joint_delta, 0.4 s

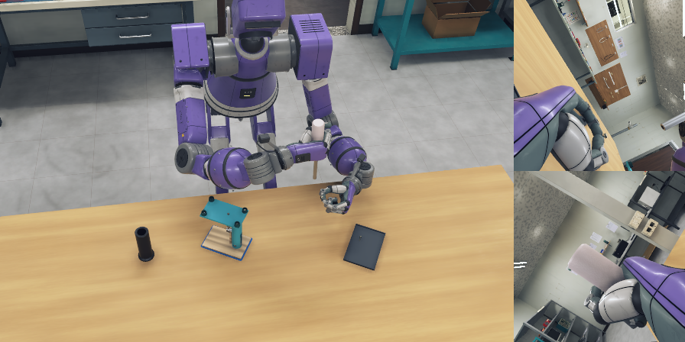R joints 81 6 -35 86 119 -64 36, 440 147 389, -80 59 14, 60 80 5, 0, tips 35 63 103, 20 37 69, 5 36 69, -9 32 63. L joints 27 13 13 99 106 -58 13, 490 147 137, 9 -98 18, -100 -8 3, 0, tips 18 -41 106, 20 -53 107, 7 -45 63, -10 -43 56. Torso joints 379. Base. Camera 1502 -246 1362, -68 13 -72, 17 99 3

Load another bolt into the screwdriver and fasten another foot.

R502501499501499500501500t499502499i501509487m500510488r499509492 L390453435635507748407500t501494496i501505497m500500500r500500500 B500500500
